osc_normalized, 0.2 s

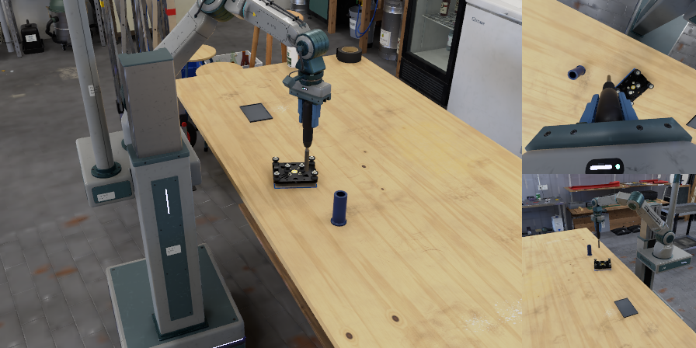R -295 -414 287, 0 0 -100, 88 47 1, 35. Base. Camera -1564 210 1006, 79 -30 -54, -36 -93 -1

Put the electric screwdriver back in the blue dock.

[-0.249, -0.099, 0.042, 0.002, 0.000, -0.140, 0.55, 0.000, 0.000, 0.000]
